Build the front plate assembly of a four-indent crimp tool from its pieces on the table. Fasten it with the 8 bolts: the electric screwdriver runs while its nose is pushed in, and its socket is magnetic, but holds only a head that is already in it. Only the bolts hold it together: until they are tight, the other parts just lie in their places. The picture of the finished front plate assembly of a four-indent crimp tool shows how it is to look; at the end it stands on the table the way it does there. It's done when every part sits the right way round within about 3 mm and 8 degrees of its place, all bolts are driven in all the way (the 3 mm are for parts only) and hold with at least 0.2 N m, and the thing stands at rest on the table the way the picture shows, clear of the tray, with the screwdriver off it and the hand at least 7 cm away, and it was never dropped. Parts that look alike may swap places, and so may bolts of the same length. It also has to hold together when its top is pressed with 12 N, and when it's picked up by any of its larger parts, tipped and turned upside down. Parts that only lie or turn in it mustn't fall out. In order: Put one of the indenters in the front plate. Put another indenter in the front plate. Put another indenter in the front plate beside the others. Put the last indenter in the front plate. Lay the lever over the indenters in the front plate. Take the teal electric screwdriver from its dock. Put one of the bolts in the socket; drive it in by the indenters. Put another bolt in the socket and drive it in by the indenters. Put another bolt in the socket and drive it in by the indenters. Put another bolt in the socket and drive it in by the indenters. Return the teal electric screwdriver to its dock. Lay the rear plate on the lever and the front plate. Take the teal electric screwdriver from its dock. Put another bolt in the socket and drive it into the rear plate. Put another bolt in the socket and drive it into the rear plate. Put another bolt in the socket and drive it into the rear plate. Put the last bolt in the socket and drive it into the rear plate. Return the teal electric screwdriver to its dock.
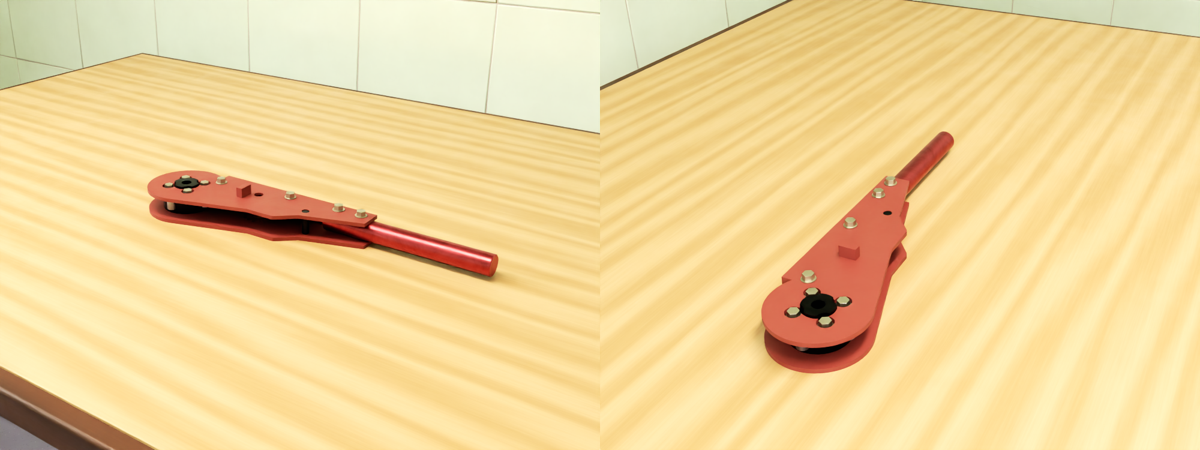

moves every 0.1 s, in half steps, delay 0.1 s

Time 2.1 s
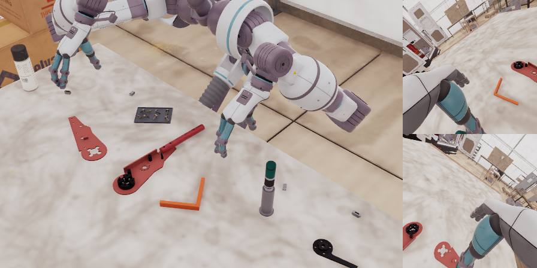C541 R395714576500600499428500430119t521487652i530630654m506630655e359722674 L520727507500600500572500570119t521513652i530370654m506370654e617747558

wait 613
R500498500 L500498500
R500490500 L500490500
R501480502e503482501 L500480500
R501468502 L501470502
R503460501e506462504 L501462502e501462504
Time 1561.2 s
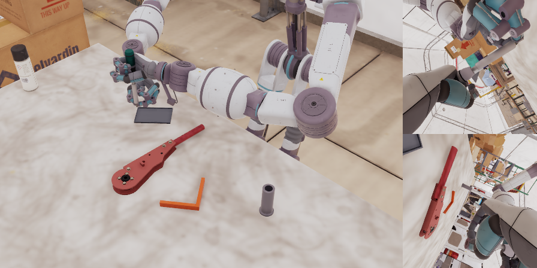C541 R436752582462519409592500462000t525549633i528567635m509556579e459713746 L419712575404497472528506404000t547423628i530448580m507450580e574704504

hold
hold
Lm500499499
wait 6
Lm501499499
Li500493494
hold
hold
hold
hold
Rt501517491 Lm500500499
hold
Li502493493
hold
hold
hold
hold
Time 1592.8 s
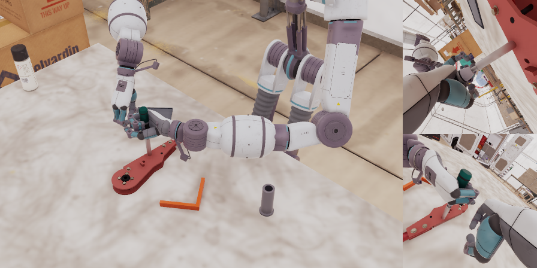C541 R427769579500600499464500407005t524540633i527576635m509555593e428686715 L428753550404497472527506404000t547423628i529448580m507450581e600751541

L500508500i501493493
hold
L498506501i502492494
hold
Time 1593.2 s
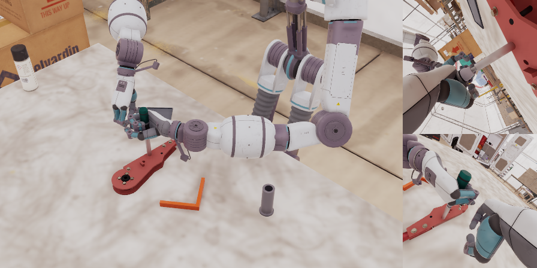C541 R427769579500600500464500407005t524540633i527576635m509555593e428686715 L428753550404497472528506404000t547423628i529448580m508450581e599751541

hold
Lm500500498
hold
hold
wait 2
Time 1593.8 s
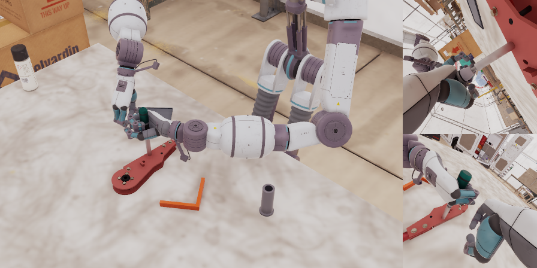C541 R427769579500600500464500407005t524540633i527576635m509555593e428686715 L428753550404497472527506404000t547423628i530448580m508450580e599751541

hold
hold
hold
hold
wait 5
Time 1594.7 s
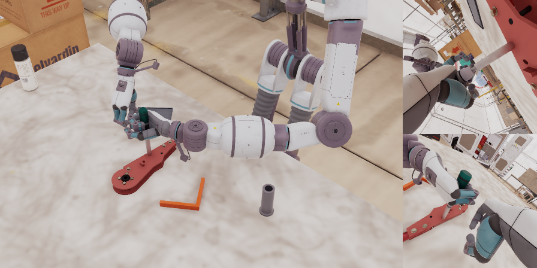C541 R427769579500600500464500407005t524540633i527576635m509555593e428686715 L428753550404497472527506404000t547423628i530448580m508450580e599751541

hold
hold
Lm499500499
Li502493493
hold
hold
Li501493493
hold
Lm501500498
hold
hold
hold
hold
Lm500500499
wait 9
Lm500499499
hold
hold
hold
hold
hold
hold
Lm499500499
Li501492494
hold
hold
hold
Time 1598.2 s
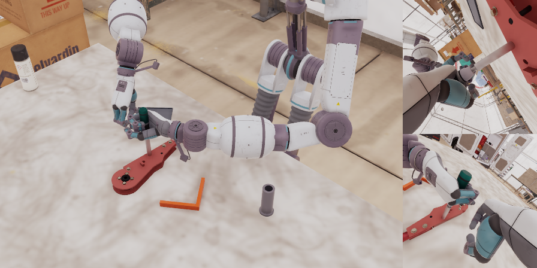C541 R427769579500600500464500407005t524540633i527576635m509555593e428686715 L428753550404497472527506404000t547423628i530448580m507450580e599751541

hold
Lm501499499
hold
Li501493493
hold
hold
hold
Lm500500498
hold
hold
hold
hold
Lm500500499
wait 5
R503500503 L500502500
R511502513 L500496500
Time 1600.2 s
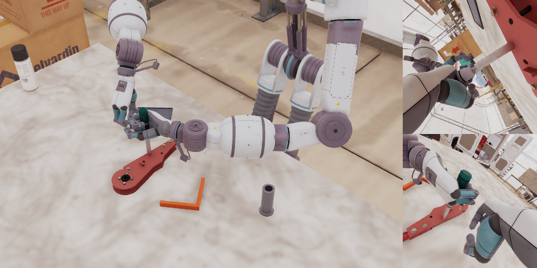C541 R427769579500600500464500407005t524540633i527576635m509555593e428686715 L428753550404497472527506404000t547423628i530448580m508450580e599751541

R523502526 L500486500
R538500539 L501476502
R551500551 L499460503
R564500561 L498444501499500503500
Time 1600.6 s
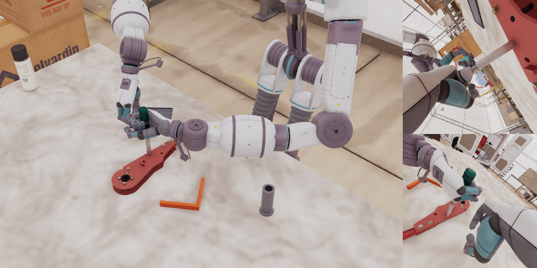C541 R432769584500600500464500407005t524540633i527576635m509555593e429685720 L428751550404496472527506404000t547423628i530448580m508450580e600750540

R570502565 L507438497
R564502561 L523434487500504500500
R553502550e512482538 L544438475500510500500
R537502535 L570458459499514498500
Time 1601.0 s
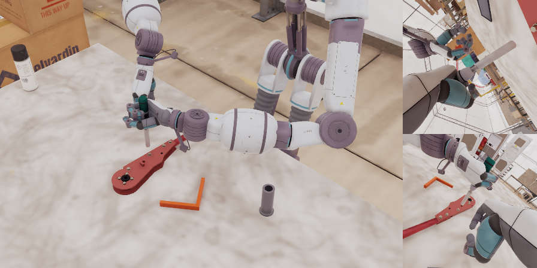C541 R446769598500600499464499407005t524540633i527576635m509555593e434682732 L430737549404495474526505404000t547423628i530448580m508450580e603742528

R523500521 L590478449499516498500
R511500511 L599486445500518500500
L600486447502518499500
L598486448502518499500
